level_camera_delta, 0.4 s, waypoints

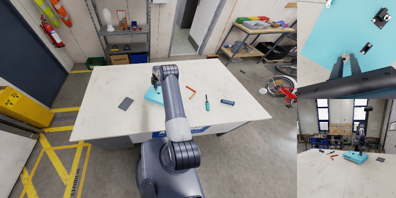R 70 753 682, 0 100 -1, 46 -1 -89, 20. Base. Head -6 54. Camera 842, 0 81 59, 100 0 0

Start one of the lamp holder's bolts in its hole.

R495500502501560500495
